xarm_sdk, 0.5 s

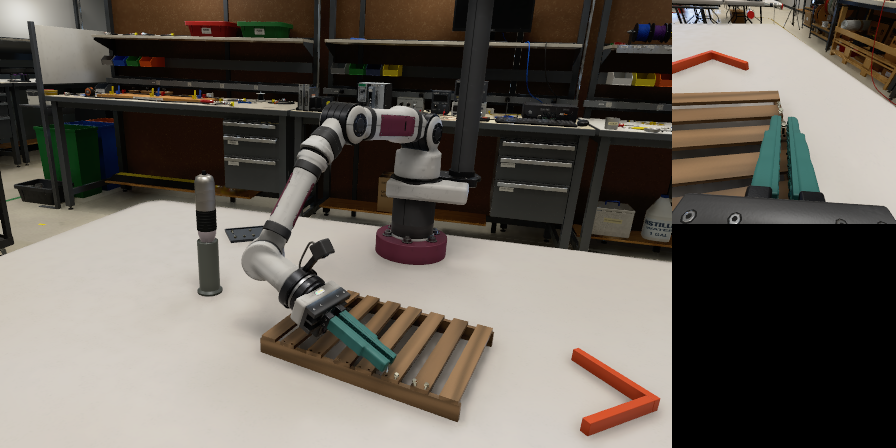R 555 43 53, 34 88 -34, 93 -37 -2, 6. Camera 1126 136 428, -91 -27 -31, -29 96 3
arm.set_servo_cartesian([555.1, 42.9, 53.2, -175.9, -70.0, 64.4])
arm.set_gripper_position(66)

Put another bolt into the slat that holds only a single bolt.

arm.set_servo_cartesian([555.0, 42.8, 49.1, -175.7, -70.0, 64.3])
arm.set_gripper_position(65)
